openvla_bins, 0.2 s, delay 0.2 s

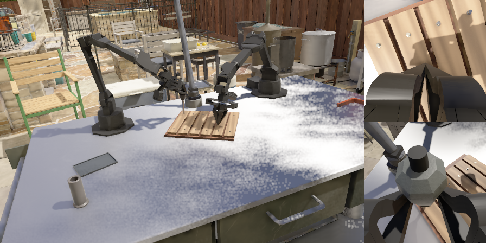R 2 -146 1388, 60 43 68, 63 27 -73, 31. L 168 5 1274, -9 97 22, -78 -20 59, 0. Camera 574, -8 -91 -41

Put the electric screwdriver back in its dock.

127 124 127 129 127 129 101 128 128 128 128 128 128 0
